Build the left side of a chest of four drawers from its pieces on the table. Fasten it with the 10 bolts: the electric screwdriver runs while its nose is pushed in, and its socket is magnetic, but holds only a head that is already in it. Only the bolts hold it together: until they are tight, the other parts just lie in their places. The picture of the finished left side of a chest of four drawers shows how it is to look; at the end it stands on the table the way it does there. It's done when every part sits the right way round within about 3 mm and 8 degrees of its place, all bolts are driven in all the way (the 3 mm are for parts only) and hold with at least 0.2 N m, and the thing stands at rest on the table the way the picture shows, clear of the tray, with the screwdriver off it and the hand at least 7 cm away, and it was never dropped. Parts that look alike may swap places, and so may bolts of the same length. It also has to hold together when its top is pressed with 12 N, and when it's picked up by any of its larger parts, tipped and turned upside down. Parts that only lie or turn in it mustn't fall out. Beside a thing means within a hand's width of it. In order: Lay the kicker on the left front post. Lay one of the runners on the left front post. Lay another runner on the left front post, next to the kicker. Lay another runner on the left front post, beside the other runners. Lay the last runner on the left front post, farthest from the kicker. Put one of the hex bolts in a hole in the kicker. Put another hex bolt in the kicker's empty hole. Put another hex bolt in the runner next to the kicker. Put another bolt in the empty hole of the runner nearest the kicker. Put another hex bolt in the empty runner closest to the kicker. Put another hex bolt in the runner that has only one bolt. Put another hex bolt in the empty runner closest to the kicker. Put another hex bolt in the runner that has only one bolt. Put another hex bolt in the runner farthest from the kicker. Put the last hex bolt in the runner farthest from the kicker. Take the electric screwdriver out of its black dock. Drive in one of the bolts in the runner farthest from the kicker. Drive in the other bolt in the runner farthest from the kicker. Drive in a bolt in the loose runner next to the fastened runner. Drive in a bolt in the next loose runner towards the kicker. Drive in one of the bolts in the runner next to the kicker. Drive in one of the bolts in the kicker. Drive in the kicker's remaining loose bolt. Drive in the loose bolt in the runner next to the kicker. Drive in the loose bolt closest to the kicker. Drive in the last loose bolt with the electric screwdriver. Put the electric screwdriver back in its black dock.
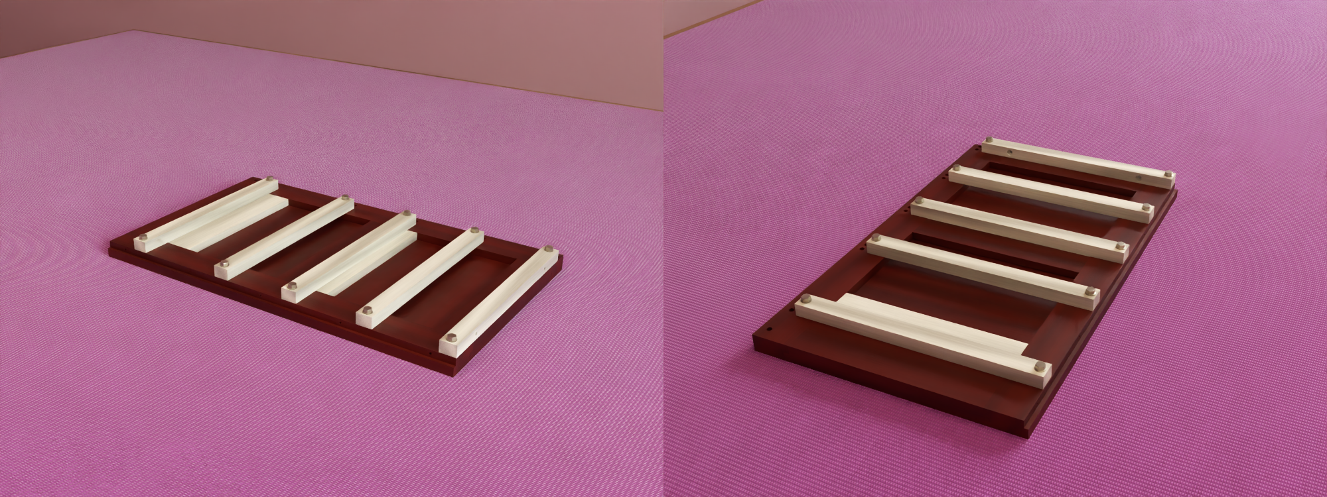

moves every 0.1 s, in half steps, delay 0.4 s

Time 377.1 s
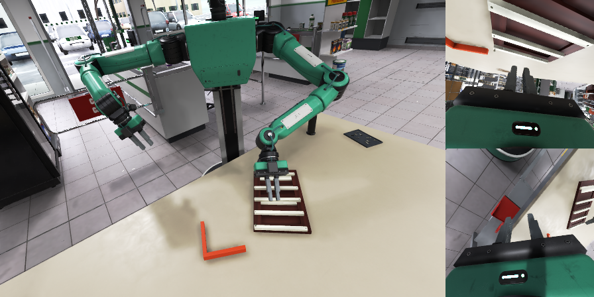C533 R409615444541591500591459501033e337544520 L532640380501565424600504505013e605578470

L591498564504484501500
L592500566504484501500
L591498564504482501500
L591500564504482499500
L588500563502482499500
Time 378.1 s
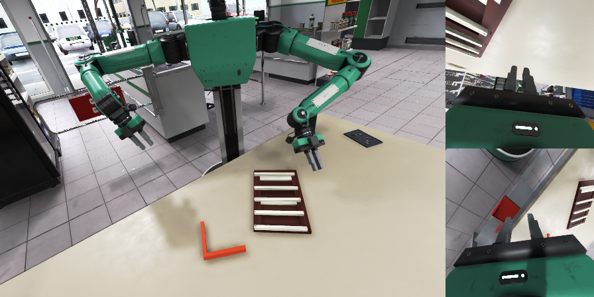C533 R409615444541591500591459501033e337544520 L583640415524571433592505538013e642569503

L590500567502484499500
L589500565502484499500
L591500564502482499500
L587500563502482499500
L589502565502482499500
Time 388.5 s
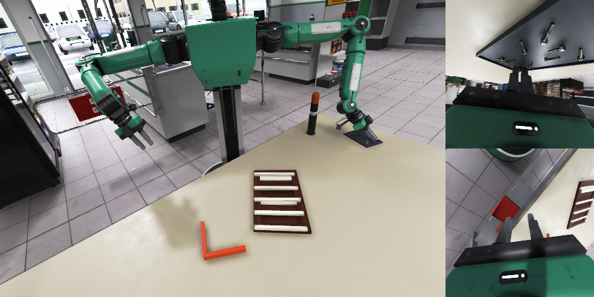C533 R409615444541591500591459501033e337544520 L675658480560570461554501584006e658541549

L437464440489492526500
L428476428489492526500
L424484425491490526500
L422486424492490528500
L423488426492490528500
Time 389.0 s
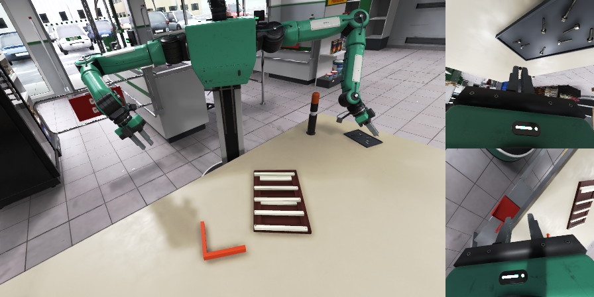C533 R409615444541591500591459501033e337544520 L668646474552575460549512586006e658535554

L423490427492490528500
L425492427492488528500
L423490426494488529500
L423490427494490529500
L423492427494490529500
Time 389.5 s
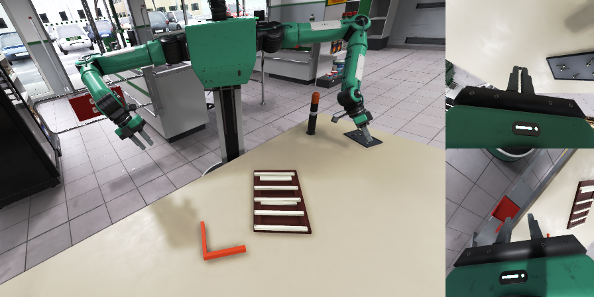C533 R409615443541591500591459501033e337544520 L647642453536583457536530589006e658543545

L423492427496488528500e486532435
L423492427498488528500
L425490427498488528500
L423492427500486527500
L423492427500488527500
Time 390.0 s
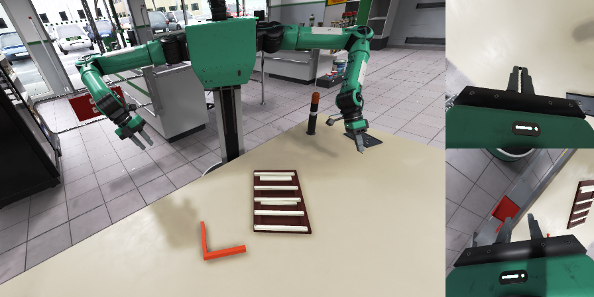C533 R409615444541591500591459501033e337544520 L627641433517588456516541590006e656553530

L423492427500488527500
L425492427500488527500
L423494427503488529500
L423494426503486529500
L424494425504486528500
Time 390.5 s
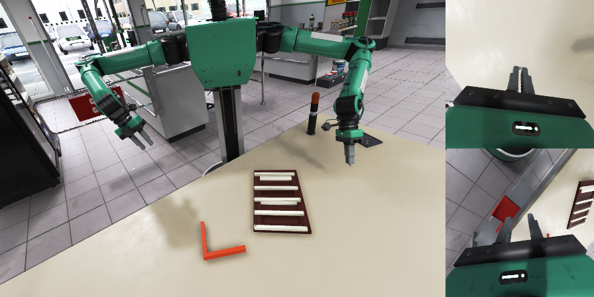C533 R409615444541591500591459501033e337544520 L608639415501590457496543590006e651560516

L424494425504488528500
L425496427506488527500
L424498425506488527500e434524428
L424498425506488525500
L424498425508488525500
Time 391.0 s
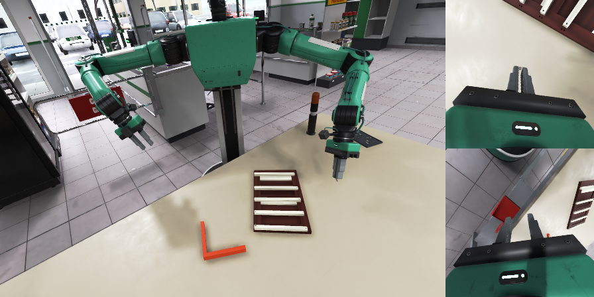C533 R409615443541591500591459501033e337544520 L585638393481589460473535590006e637570494

L426502429508488527500
L429508432508490527500
L440516441509490522500
L461532462508492519500
L483546484507494515500
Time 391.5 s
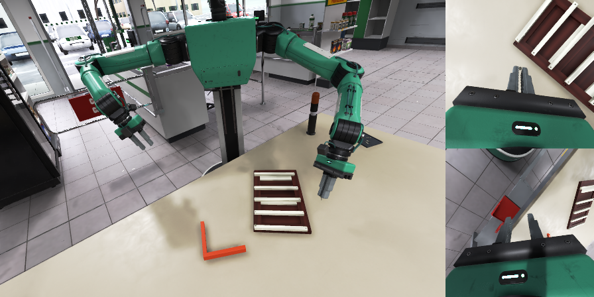C533 R409615443541591500591459501033e337544520 L566638374465586463457521588006e621575480

L497546499
L503532503499498503500
L505514503
hold
hold
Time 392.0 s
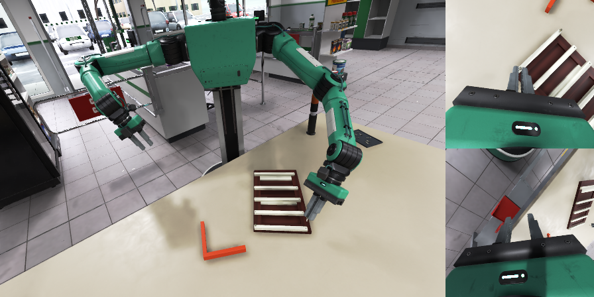C533 R409615443541591500591459501033e337544520 L552647361450580467448502585006e599583468

hold
hold
hold
hold
hold
hold
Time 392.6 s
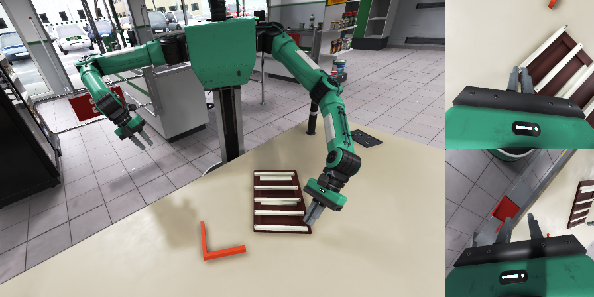C533 R409615444541591500591459501033e337544520 L552650361450580466448503585006e598584469

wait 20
L503502501
L503504501
L503504501
L502502499
L501502502
L501500502
L503500503
hold
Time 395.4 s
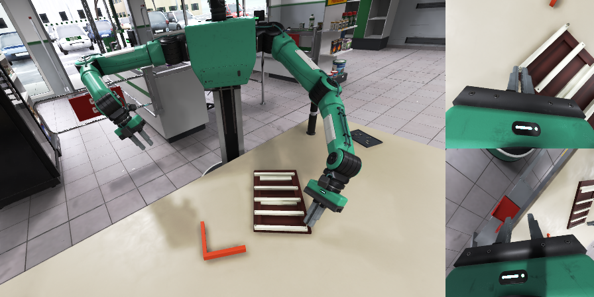C533 R409615443541591500591459501033e337544520 L553651361450580466448503585006e598584469

L501500502
L501500502
L501502502
hold
hold
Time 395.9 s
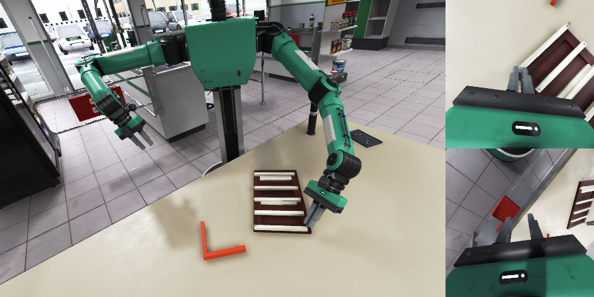C533 R409615444541591500591459501033e337544520 L553652361450580466448503585006e597585468

hold
hold
hold
hold
hold
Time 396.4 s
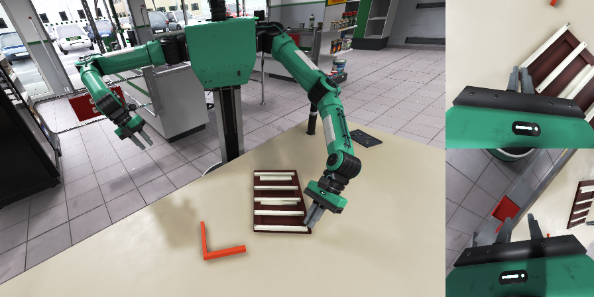C533 R409615444541591500591459501033e337544520 L553652361450580466448503585006e597585468

hold
L501498504
L503496503
hold
hold
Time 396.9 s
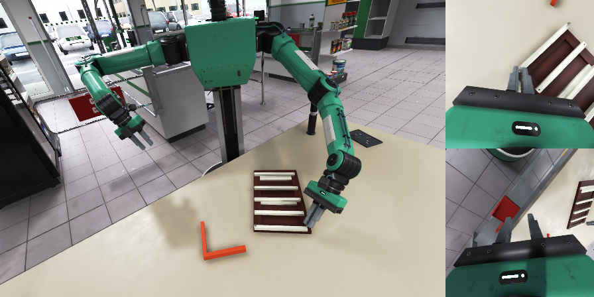C533 R409615444541591500591459501033e337544520 L553652361450580466448503585006e597585468

hold
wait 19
L499496504
hold
hold
hold
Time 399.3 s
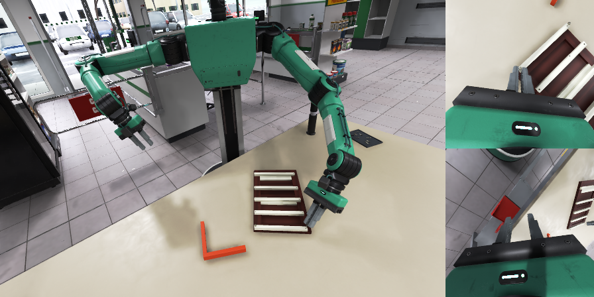C533 R409615444541591500591459501033e337544520 L553652361450580466448503585006e597585468

hold
hold
L501500502
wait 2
L501500504
L501502504
hold
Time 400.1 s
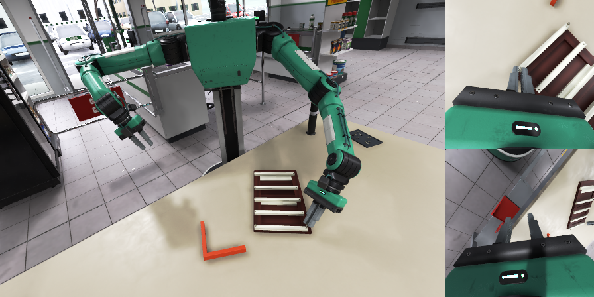C533 R409615444541591500591459501033e337544520 L553652361450580466448503585006e597585468

L501500502
hold
hold
hold
hold
hold
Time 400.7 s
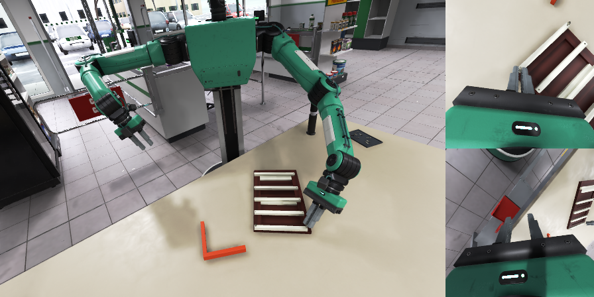C533 R409615444541591500591459501033e337544520 L553653361450580466448503585006e597585468

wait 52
L501498504500500500507
hold
hold
hold
L503488501502498499500
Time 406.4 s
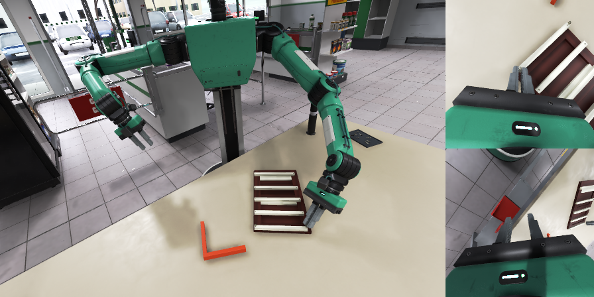C533 R409615444541591500591459501033e337544520 L553653361450580466448503585006e597585468

L503468501504498501500e503478491
L508450512509498501500
L525446534517494501500
L546454555525492499500
L560472573527490498500
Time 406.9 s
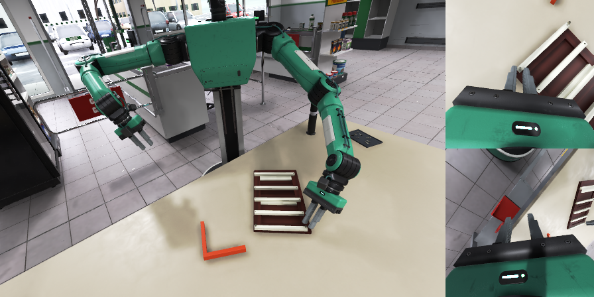C533 R409615443541591500591459501033e337544520 L553651361451580467447502585013e598583468

L568486586529490497500
L572494591529490497500
L572496591530488497500e559480542
L571496589530488497500
L571496587528488496500
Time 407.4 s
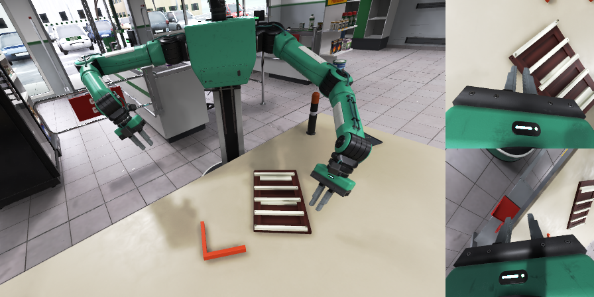C533 R409615444541591500591459501033e337544520 L563641373454586479441488580013e615577475

L571500587528488496500
L569500588527490494500
L571500589529490493500
L571500589529488491500e538478541
L571500589527488492500
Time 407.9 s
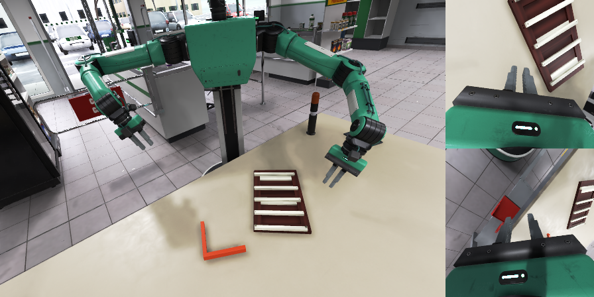C533 R409615444541591500591459501033e337544520 L580640394458591495432473568013e628573486

L571500589526488490500
L571500589528488489500
L571498589527488487500
L569498588526488488500
L571500589525488486500
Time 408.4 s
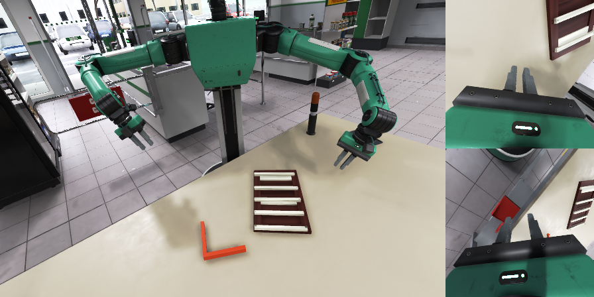C533 R409615443541591500591459501033e337544520 L600640417464593513423463552013e640568498

L571500587525488486500e522476537
L570500585525488486500
L570502585524488484500
L568504586522490483500
L569502588522490483500
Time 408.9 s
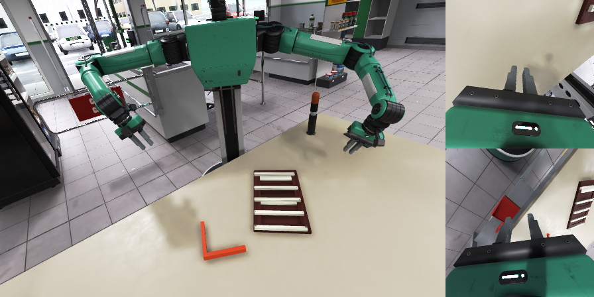C533 R409615444541591500591459501033e337544520 L619640440473591531413463533013e648563511

L569502589524490482500
L569502588523488480500
L568504586521490481500
L568508586521490479500
L567510582519490480500
